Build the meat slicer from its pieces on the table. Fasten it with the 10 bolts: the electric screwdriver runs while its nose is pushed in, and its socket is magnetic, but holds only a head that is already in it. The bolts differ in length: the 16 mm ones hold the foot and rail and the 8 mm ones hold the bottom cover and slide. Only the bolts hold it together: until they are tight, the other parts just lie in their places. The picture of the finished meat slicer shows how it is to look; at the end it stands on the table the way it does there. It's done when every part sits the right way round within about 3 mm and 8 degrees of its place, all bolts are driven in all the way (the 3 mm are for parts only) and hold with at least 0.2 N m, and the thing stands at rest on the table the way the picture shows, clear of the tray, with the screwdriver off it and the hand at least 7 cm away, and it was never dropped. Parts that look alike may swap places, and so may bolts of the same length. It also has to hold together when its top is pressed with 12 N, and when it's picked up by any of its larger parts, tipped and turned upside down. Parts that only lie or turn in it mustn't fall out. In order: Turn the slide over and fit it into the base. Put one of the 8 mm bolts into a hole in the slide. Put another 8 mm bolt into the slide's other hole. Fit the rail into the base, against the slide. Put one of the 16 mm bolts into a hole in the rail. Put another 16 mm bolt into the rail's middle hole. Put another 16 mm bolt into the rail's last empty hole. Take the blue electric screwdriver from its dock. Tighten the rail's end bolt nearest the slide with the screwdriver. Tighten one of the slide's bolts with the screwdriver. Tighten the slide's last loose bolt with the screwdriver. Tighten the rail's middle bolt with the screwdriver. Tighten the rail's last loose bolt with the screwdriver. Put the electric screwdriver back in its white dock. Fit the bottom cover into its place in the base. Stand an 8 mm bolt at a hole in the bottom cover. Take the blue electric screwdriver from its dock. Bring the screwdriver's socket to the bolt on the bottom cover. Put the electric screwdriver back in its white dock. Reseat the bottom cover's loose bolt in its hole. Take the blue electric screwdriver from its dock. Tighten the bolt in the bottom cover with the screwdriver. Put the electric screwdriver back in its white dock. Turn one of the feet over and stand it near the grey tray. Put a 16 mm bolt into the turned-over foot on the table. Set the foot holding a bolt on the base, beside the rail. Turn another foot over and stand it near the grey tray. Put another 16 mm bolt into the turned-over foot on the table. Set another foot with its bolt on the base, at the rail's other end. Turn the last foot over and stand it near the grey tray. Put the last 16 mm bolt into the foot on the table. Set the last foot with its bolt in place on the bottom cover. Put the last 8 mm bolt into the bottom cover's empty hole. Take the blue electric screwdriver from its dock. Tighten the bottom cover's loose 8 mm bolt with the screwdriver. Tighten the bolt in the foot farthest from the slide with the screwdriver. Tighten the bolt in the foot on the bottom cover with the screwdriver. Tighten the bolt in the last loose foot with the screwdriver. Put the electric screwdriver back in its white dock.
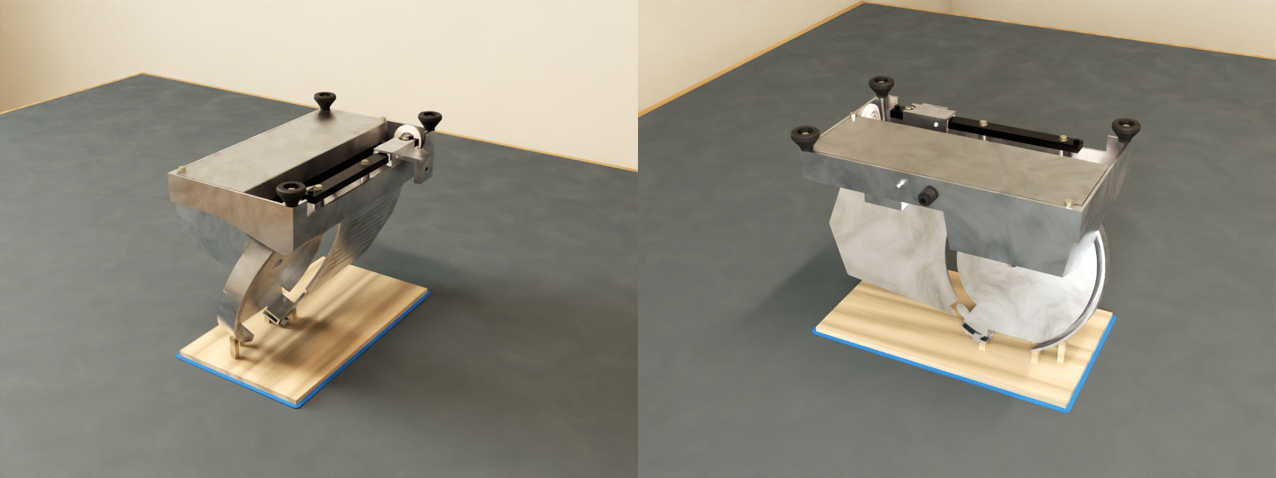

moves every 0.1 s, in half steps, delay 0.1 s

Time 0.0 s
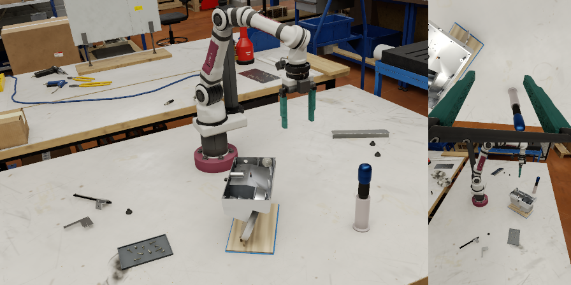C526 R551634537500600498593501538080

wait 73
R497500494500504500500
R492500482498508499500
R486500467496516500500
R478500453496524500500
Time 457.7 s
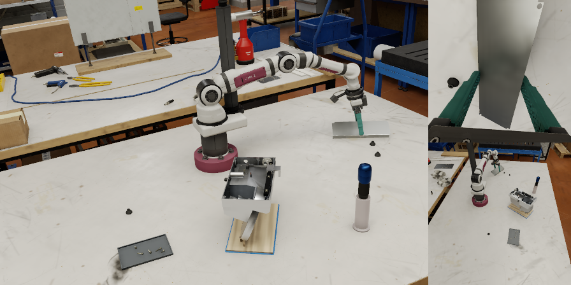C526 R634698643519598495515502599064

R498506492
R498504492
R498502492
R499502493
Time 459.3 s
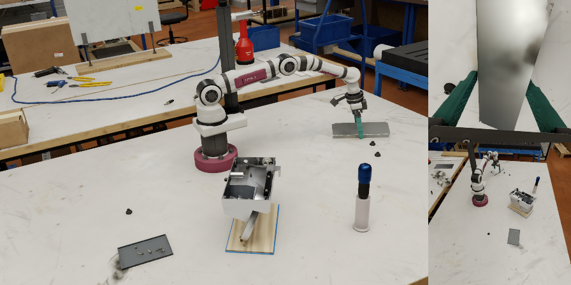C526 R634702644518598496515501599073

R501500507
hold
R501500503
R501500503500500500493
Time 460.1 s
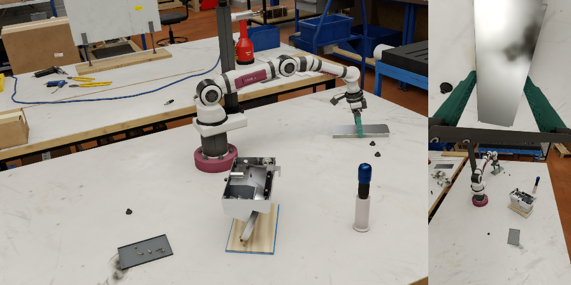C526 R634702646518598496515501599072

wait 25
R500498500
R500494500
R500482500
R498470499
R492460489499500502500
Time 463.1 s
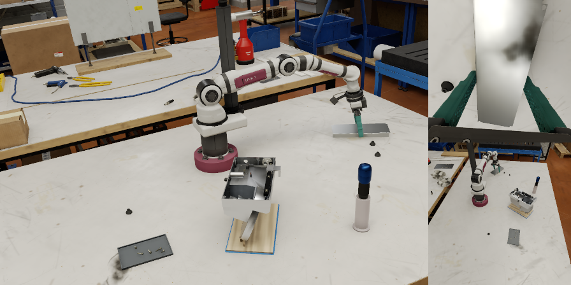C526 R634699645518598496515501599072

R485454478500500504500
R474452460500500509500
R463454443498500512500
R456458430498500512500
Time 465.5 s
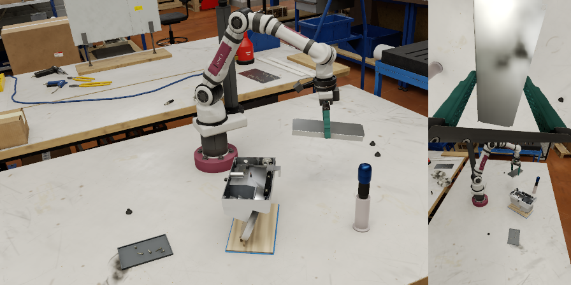C526 R575652554508600499516500599072

R432486424498500499500
R430488425496502498500
R429490426496502498500
R428492428496500498500
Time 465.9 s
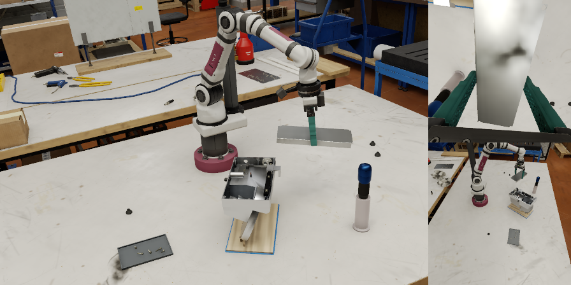C526 R560649538511599498517500599072

R426494427496500498500
R426496427496502500500
R425498429494502499500
R424500431
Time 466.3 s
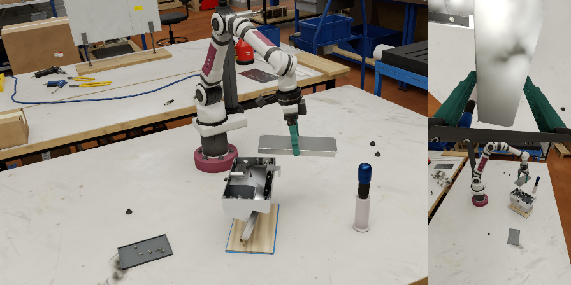C526 R547648524512599497517501599072

R422500430494500499500
R422502430494502499500
R421502431492502498500
R420502433491500500500
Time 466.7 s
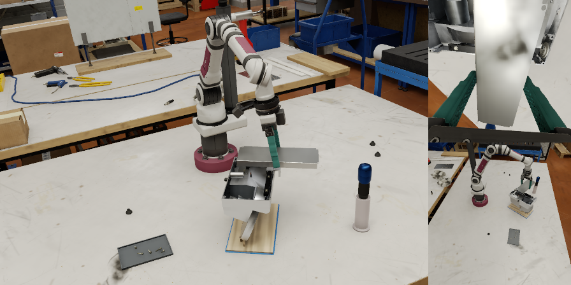C526 R531648510515599494518503598072

R418502434491500500500
R423506437491502500500
R431510443488502500500
R446516457489500503500
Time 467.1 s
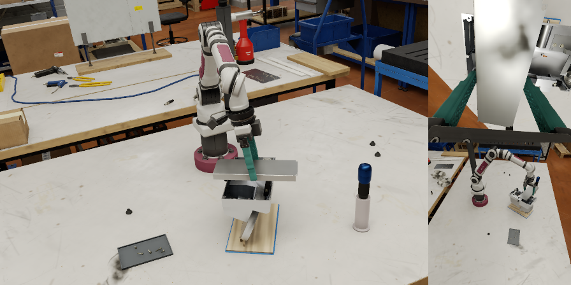C526 R513649494516598488518509598072

R462518470490500501500
R478518481493502501500
R490514492495502502500
R498510499
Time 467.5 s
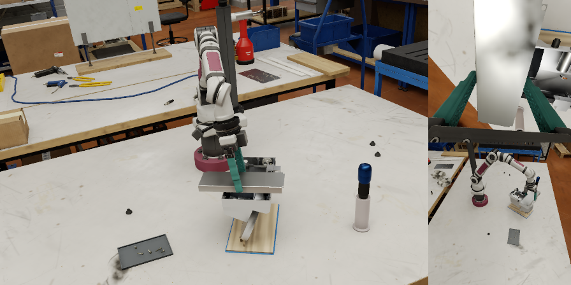C526 R506653489516597483519514597072

hold
hold
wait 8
R500502500
R500506500
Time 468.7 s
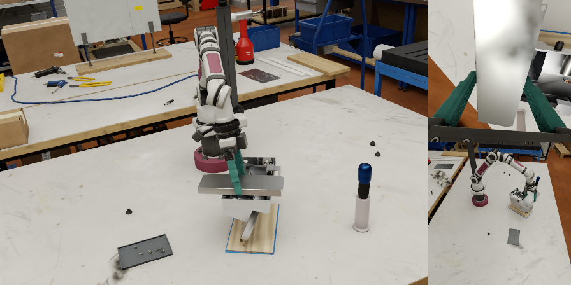C526 R506654489515597482519516597072

R499514502503500499500
R499520502505500498500
R498522499505500498500
R498522499
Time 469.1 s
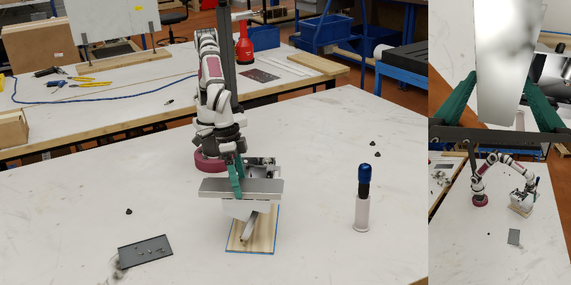C526 R505657489516597484519513597072

R500522500
R500518500
R500512500
R500508500
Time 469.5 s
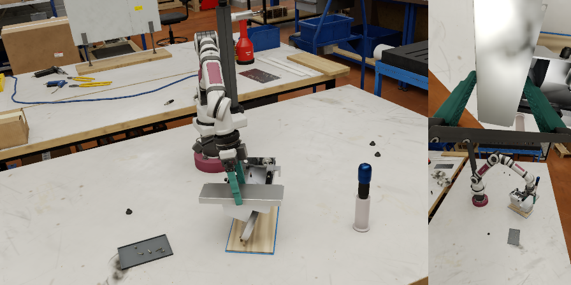C526 R505662489516598485519512597072

hold
hold
hold
R500500500
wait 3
R500502500502500501514
hold
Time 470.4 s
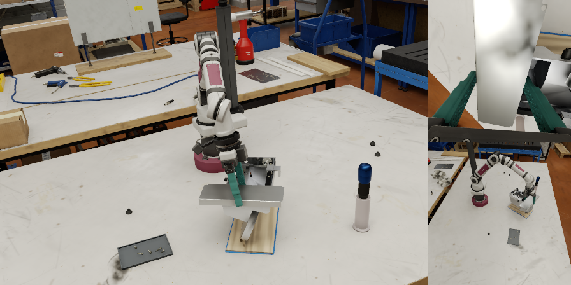C526 R505663489516598485519512597078

hold
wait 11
R500498500
R499492502
R498484504
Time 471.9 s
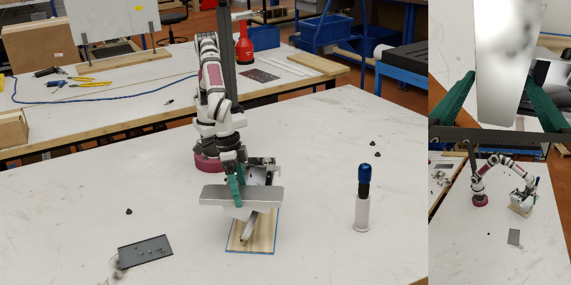C526 R505662489516598485519512597080

R496476503
R495468504
R494464506501502498500
R495466504501508498500
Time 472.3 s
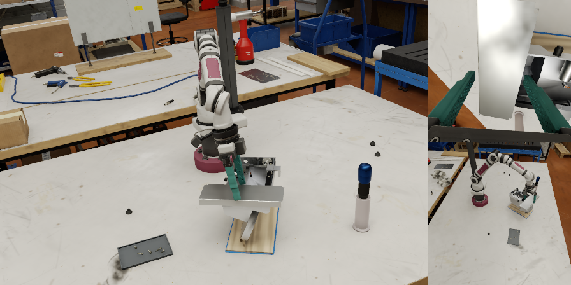C526 R504656490516598485520512597080

R496474503503516499500
R497484501505524498500
R500494500508530498500
R502500501509534496500
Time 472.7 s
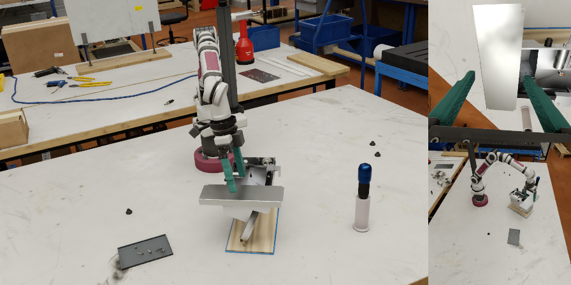C526 R504652490515598486536508593080

R502502501506536497500
R500502500506536497500
R501500498506536497500
R501500498506536497500
